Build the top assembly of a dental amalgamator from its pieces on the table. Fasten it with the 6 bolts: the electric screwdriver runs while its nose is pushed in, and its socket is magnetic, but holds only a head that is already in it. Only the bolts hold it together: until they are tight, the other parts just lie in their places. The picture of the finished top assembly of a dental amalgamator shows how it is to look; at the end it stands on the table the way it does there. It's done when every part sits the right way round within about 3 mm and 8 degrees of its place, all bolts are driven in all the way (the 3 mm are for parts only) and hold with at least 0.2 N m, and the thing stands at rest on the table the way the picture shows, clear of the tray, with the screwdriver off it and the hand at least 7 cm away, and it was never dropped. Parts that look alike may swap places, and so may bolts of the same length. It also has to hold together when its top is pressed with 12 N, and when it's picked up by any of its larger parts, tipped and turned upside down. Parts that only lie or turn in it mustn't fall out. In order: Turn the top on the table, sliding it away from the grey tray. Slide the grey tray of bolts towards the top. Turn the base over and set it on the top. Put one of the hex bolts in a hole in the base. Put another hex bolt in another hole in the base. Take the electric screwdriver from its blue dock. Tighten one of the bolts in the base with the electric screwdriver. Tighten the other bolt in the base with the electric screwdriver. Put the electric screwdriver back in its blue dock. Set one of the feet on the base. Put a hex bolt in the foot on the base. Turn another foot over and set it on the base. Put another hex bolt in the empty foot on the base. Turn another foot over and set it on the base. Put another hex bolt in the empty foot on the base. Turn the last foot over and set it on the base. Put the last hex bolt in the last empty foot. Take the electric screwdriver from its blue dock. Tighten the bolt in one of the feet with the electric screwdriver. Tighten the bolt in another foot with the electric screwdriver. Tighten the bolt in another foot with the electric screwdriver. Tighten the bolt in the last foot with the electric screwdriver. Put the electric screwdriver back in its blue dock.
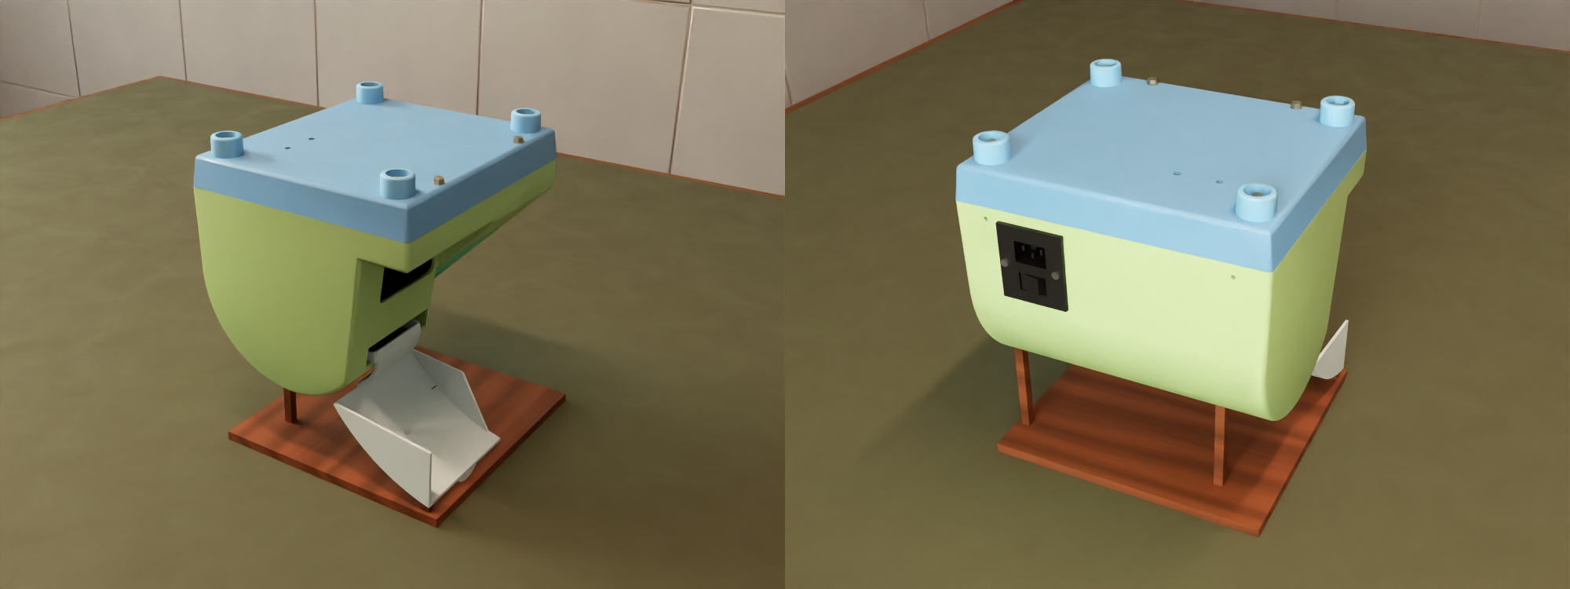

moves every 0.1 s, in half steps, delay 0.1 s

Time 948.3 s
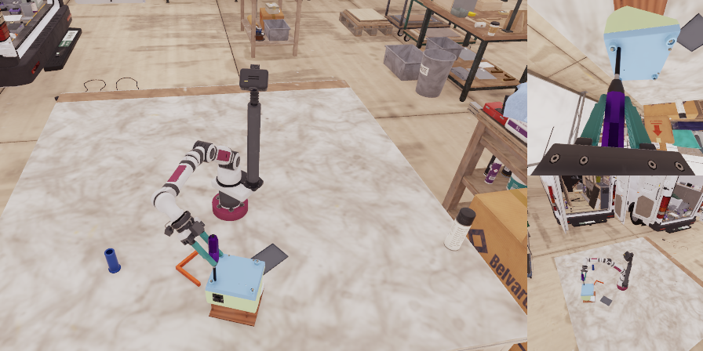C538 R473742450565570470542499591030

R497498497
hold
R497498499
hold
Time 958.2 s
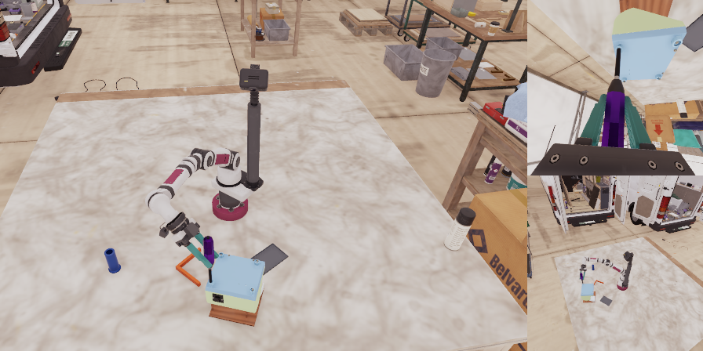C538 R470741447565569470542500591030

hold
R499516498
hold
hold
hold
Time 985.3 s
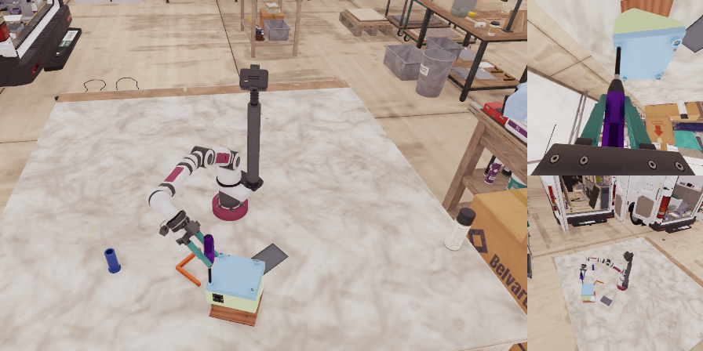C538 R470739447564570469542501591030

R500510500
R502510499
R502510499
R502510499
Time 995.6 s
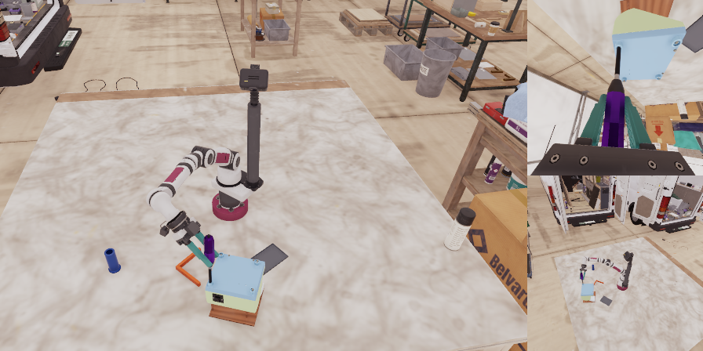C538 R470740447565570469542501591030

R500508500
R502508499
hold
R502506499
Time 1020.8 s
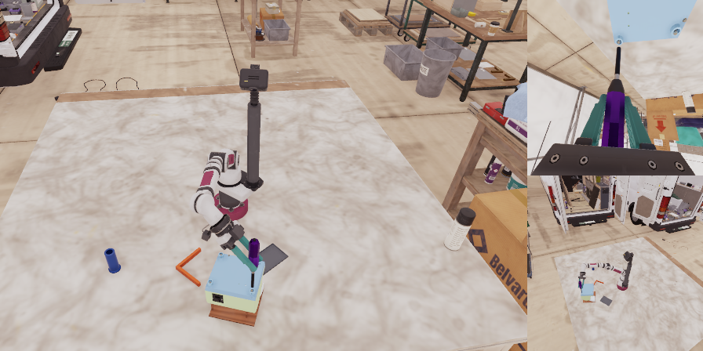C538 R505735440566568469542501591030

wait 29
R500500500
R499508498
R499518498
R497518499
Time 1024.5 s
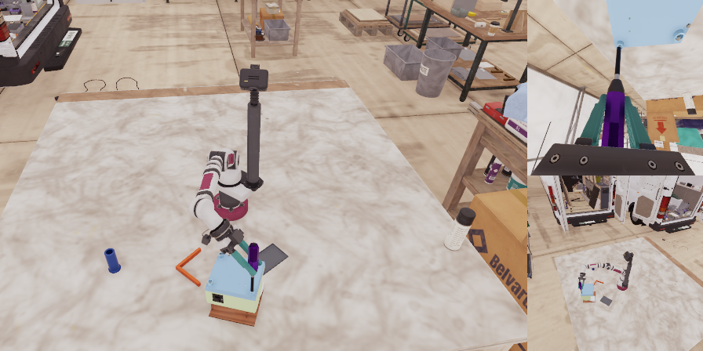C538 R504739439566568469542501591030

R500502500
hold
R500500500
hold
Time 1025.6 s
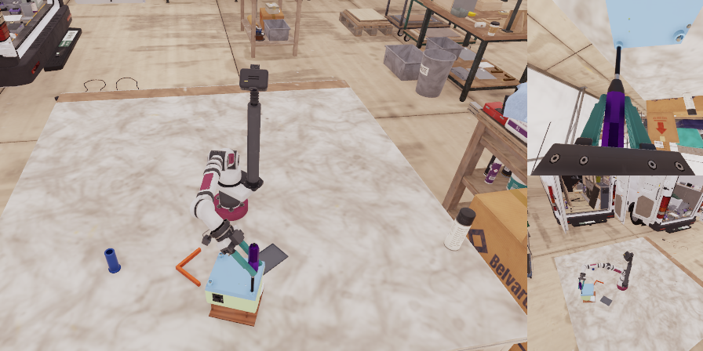C538 R504740439566568469542501591030

hold
hold
R500502500
R501504502
R501508502
R501510502
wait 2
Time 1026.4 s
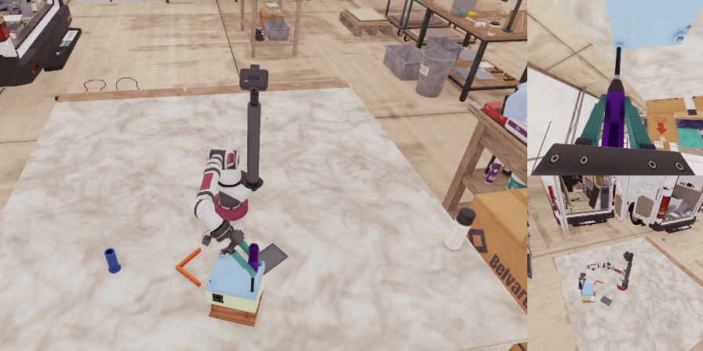C538 R504740440566568468542502591030

R500508500
hold
hold
R501506502
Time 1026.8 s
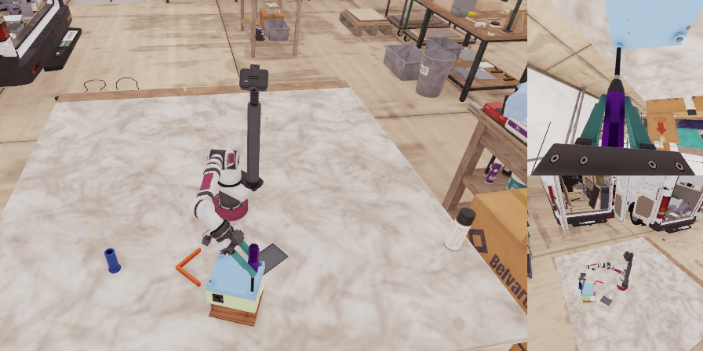C538 R504740440566568468542501591030

hold
R500506500
hold
R499506498
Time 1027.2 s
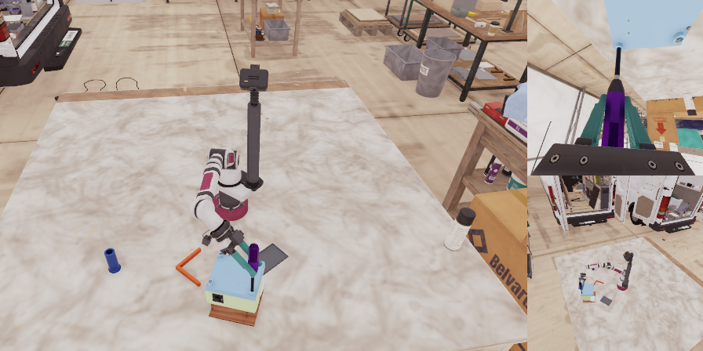C538 R504741440566568468542502591030

R501508497
R503508497
hold
hold
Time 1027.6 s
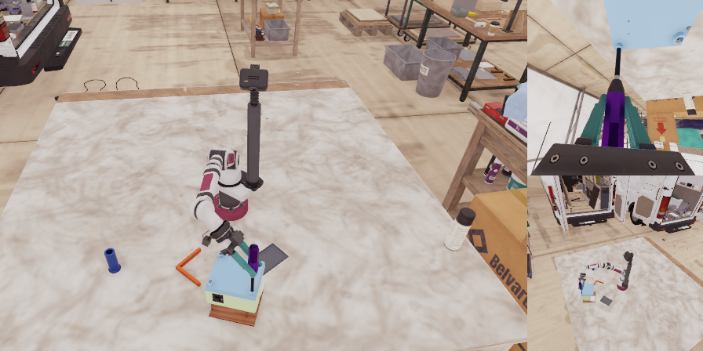C538 R504741440566568469542501591030

hold
R502506499
R503506501
R501506502
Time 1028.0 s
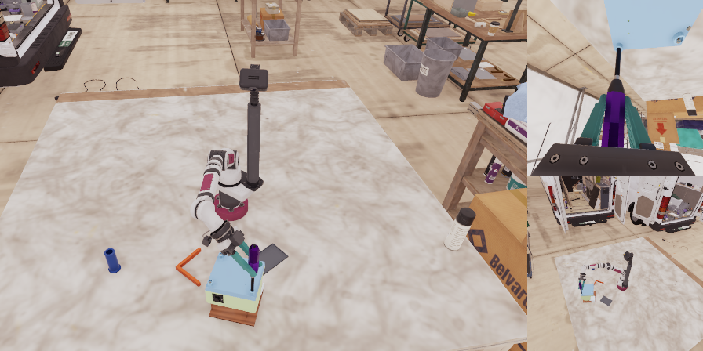C538 R504741440566568469542501591030

hold
hold
R501506497
R502508499
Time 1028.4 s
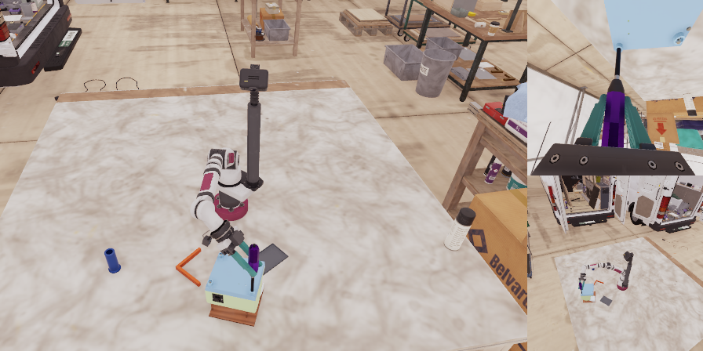C538 R504741440566568468542502591030

hold
R500506500
hold
hold
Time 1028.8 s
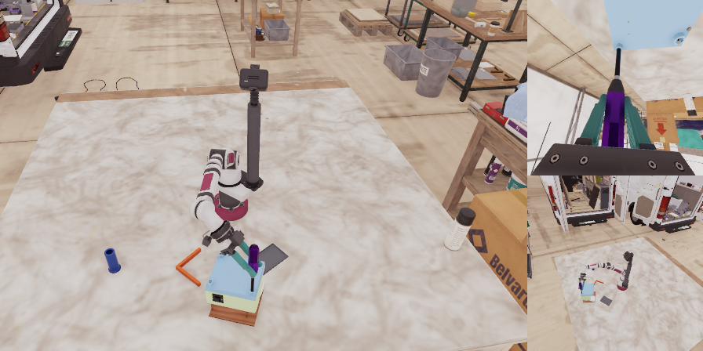C538 R504741440566568468542501591030

R502508499
hold
hold
hold
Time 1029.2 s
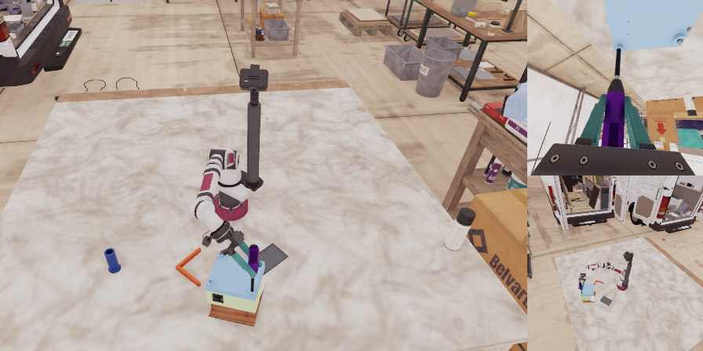C538 R504741440566568468542501591030

hold
R501506497
hold
hold
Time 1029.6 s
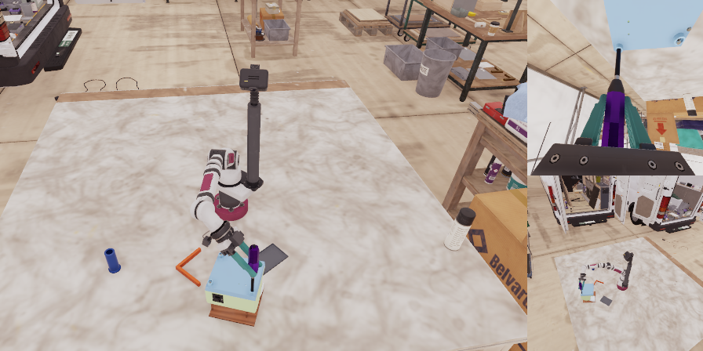C538 R504741440566568469542501591030

hold
hold
R500506500
hold
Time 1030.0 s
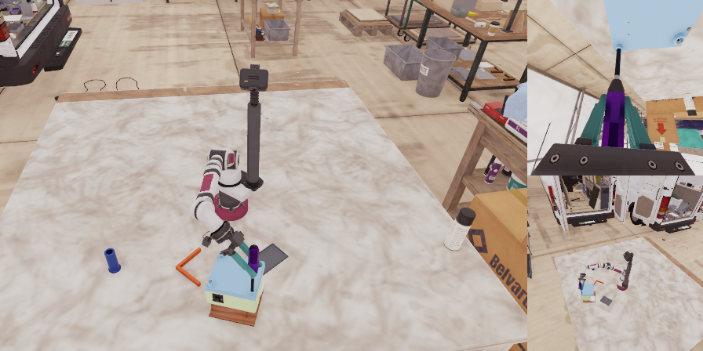C538 R504742440566568469542501591030

hold
hold
hold
R502508499
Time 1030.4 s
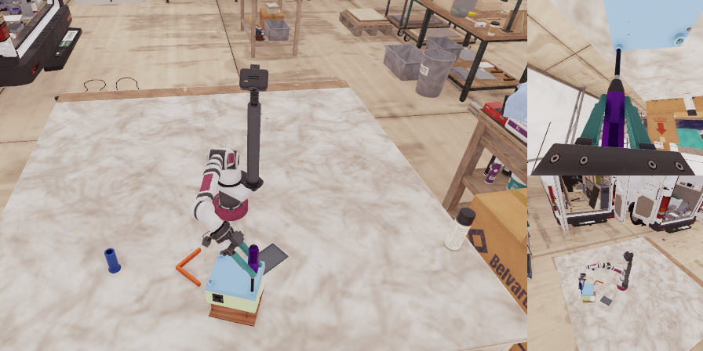C538 R504742440566568469542501591030

hold
hold
hold
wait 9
R500504500
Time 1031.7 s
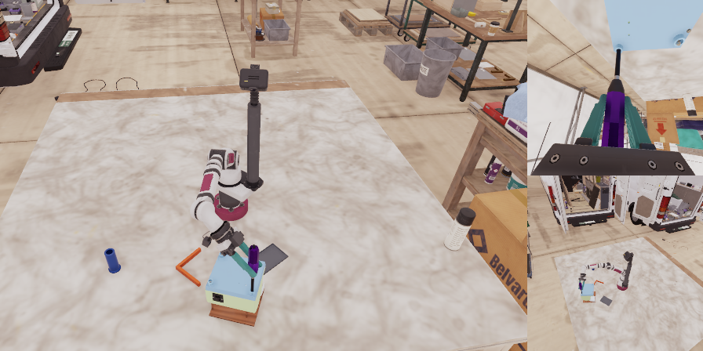C538 R504742440566568469542501591030

R500500500
R500498500
R500498500
hold
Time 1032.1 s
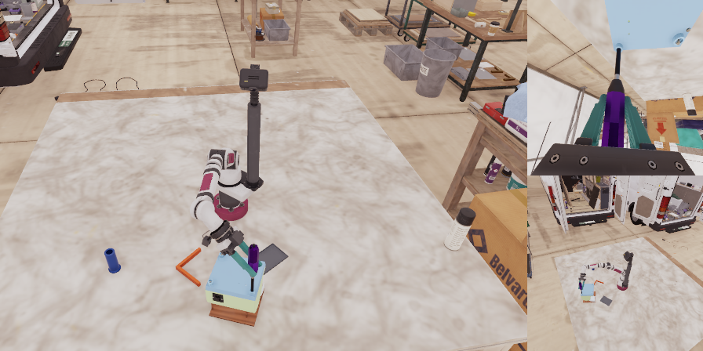C538 R504741440566568469542501591030

hold
hold
hold
hold
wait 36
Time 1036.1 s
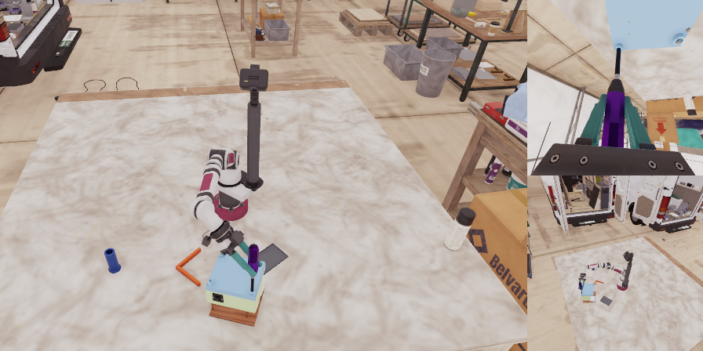C538 R504741440566568469542501591030

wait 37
R501500502498500501500
R500500504
R501498506494500501500
R502498508492500502500
R505498511490500502500
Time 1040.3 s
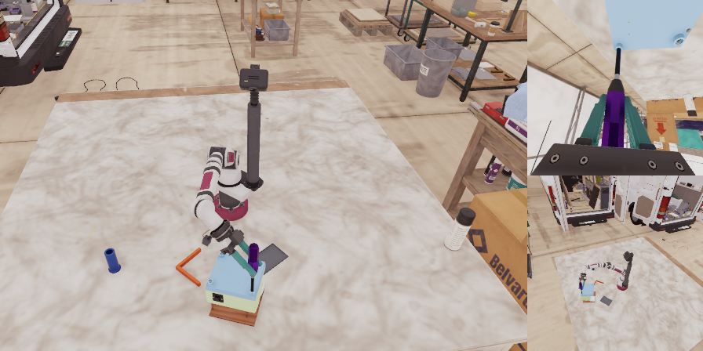C538 R504741441566567467542504591030

R504500514488500503500
R504500518486500504500
R504500518484500503500
R505500520486498502500
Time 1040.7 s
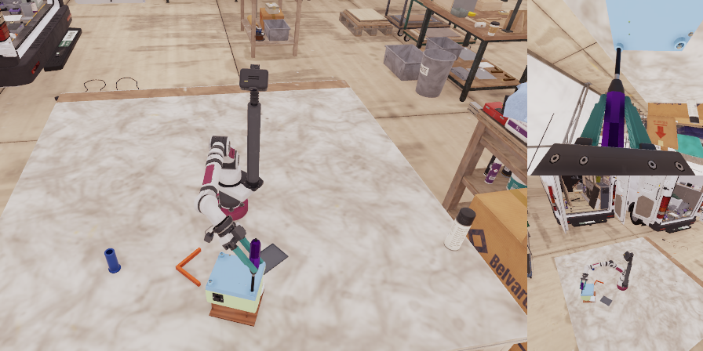C538 R505741443564565460542513590030

R505500520486498504500
R505502520485498505500
R503502521485498505500
R502502519486500504500
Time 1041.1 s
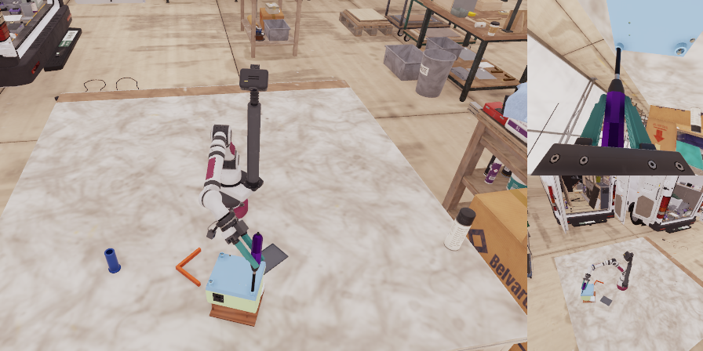C538 R506742447563560451542527587030

R501502517487500506500
R503502516490500507500
R501500513491500504500
R500496509495500503500
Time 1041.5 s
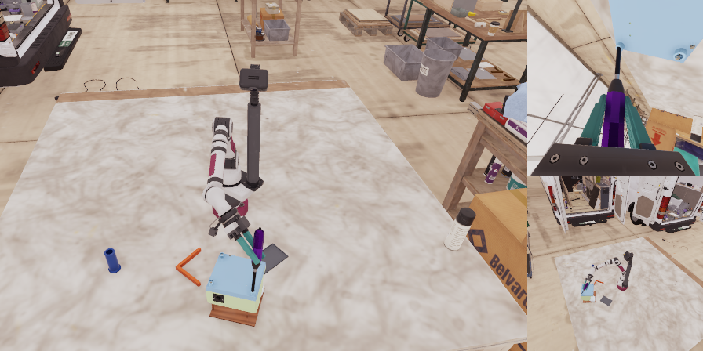C538 R507742450561556444541538583030

R499492507496500502500
R500482509501500502500
R503472512504500500500
R504470518514500496500
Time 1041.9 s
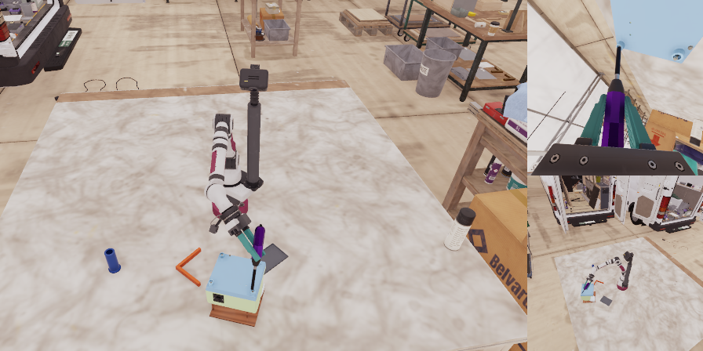C538 R507740452561555443540541582030

R505472526523500494500
R507478534530498493500
R509484538532498492500
R509492538532500492500
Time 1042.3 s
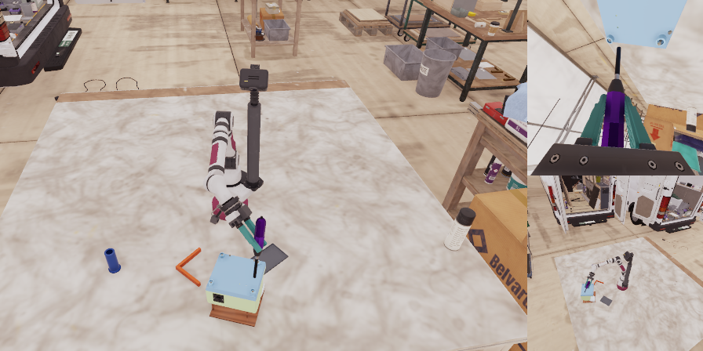C538 R508734458563561452541527587030

R507496534528500494500
R506498528524500495500
R505502524520500495500
R505504520512498497500
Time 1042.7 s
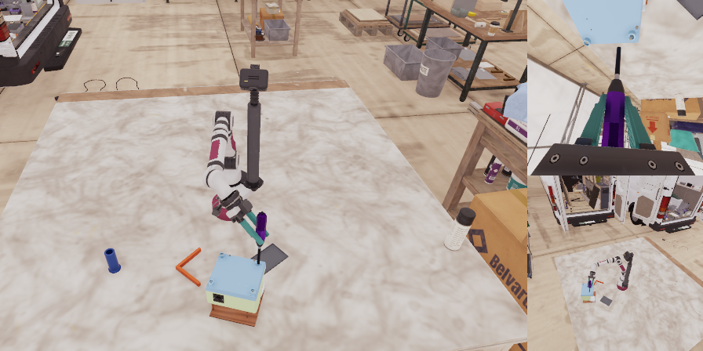C538 R510733465565567465542507590030

R503506516505498497500
R503504512
hold
hold
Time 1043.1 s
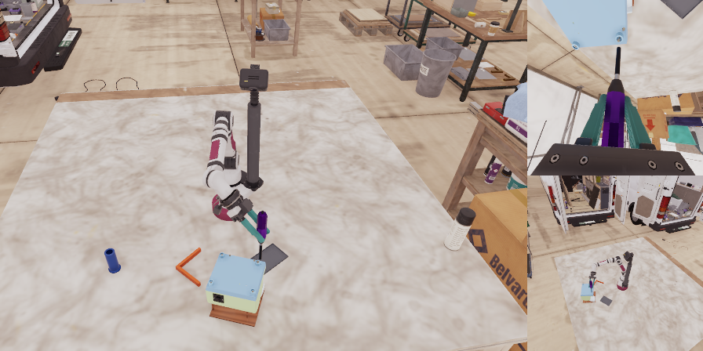C538 R510735469567568469542501591030

hold
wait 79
R494500501
R480502500
R471504500
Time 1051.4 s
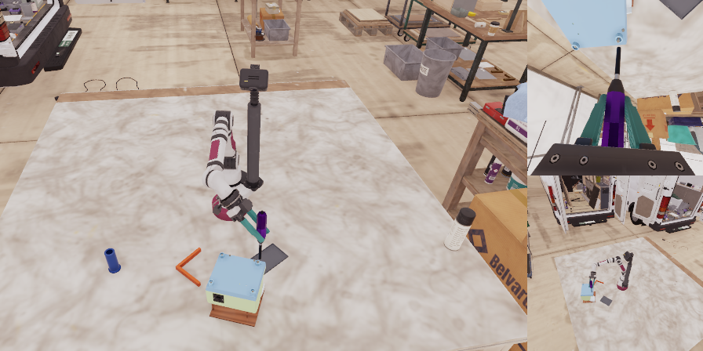C538 R509735469567568469542500591030

R472510502498500501500
R477516502
R487524501
R496526500
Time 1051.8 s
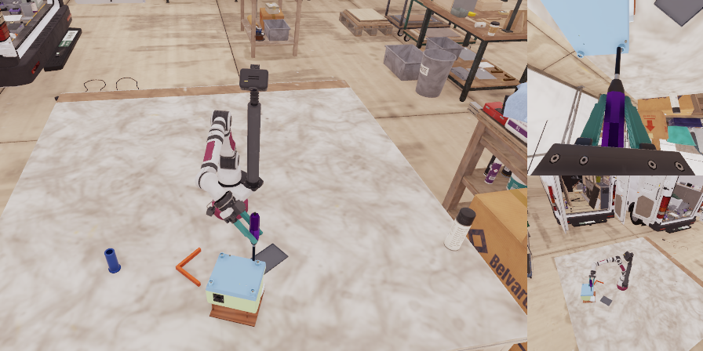C538 R504738469567567468542501591030

R500520500
R503512501
hold
R503500501
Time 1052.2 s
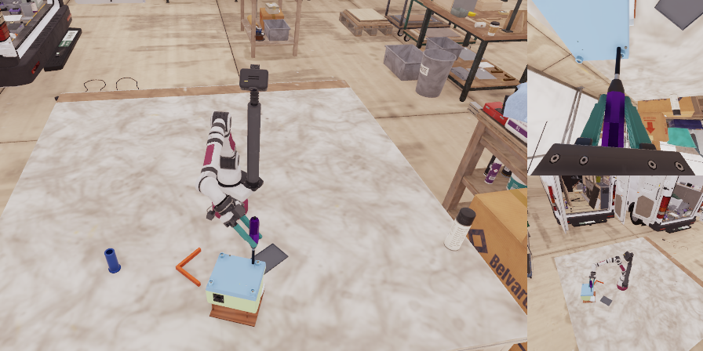C538 R504742469567568468542501591030

R504498500
R505498502
R505498502
R504498500
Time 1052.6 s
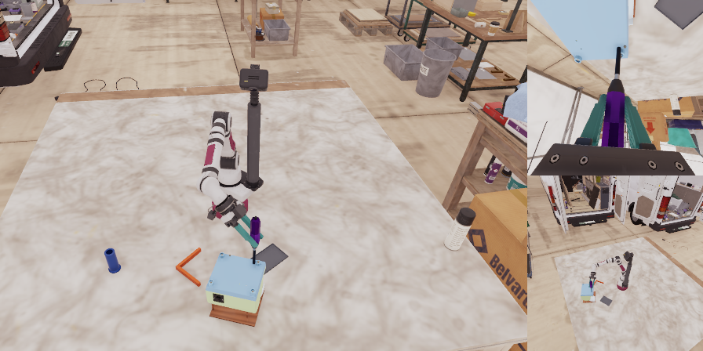C538 R505742469566568468542501591030

R504498500
R504498500
R506498499
R505498497
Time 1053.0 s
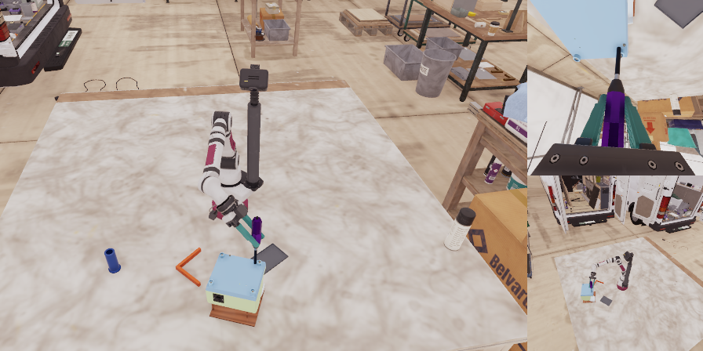C538 R506742469566568468542501591030

R504498498
R504498500
hold
R503498501
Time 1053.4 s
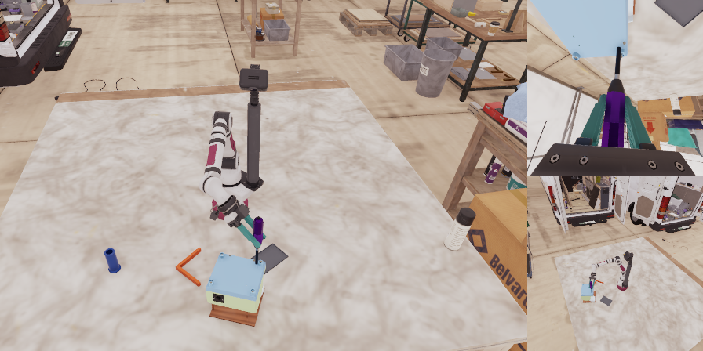C538 R507742469566568468542501591030

hold
R498494501
R496486500
R495480498
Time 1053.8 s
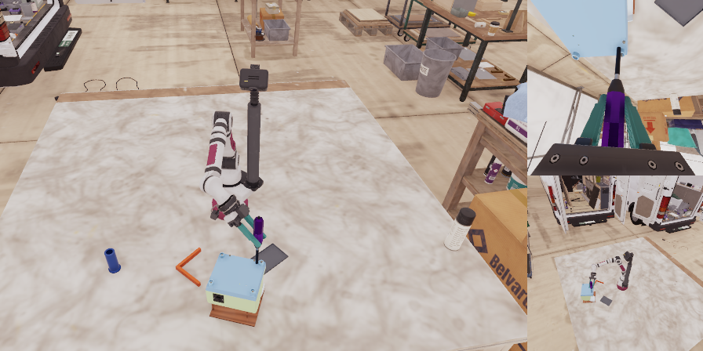C538 R507741469567568468542501591030

R499476498
R506476499
R513478500
R517482499
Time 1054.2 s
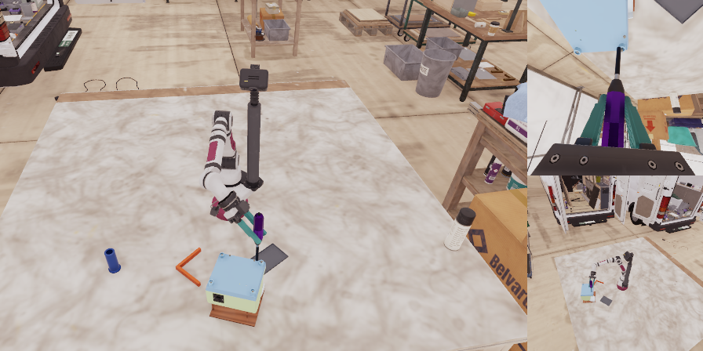C538 R508736469566568468542501591030

R517488499
R513494499
R506496499
hold
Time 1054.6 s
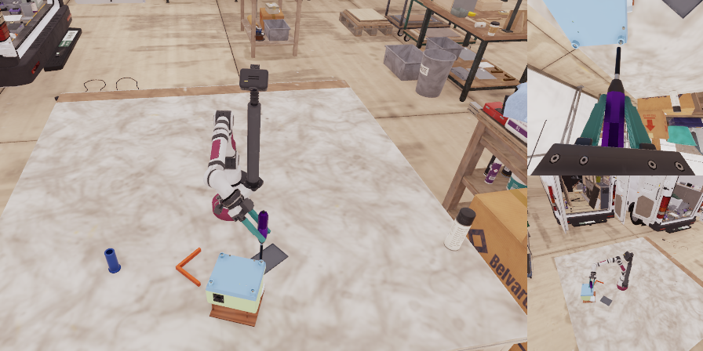C538 R511734468566568468542501591030

hold
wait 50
R498500505
R496502515
R497506521
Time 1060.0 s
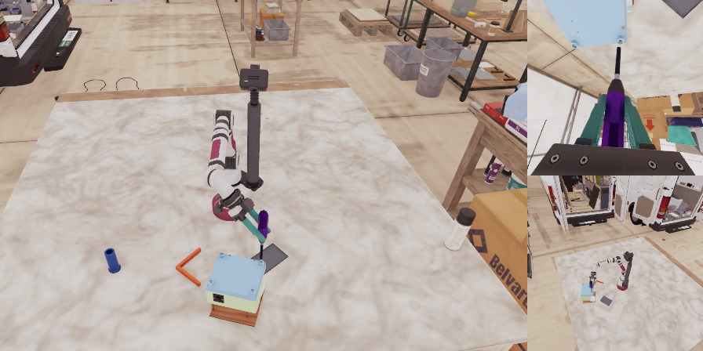C538 R511735469567568468542502591030

R497514521
R499520516
R499524507
R499522503
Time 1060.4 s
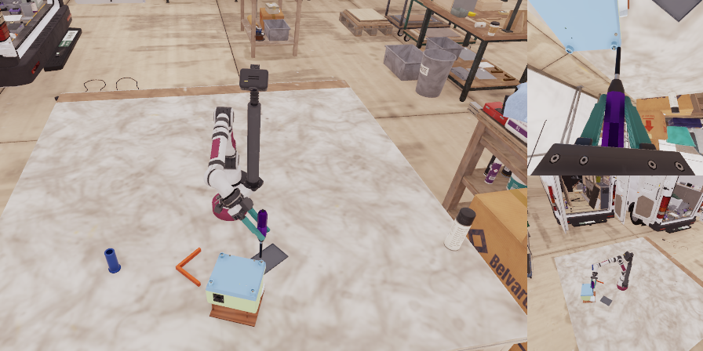C538 R511738473567567468542501591030

R500518500
R500510500
R501504497
hold
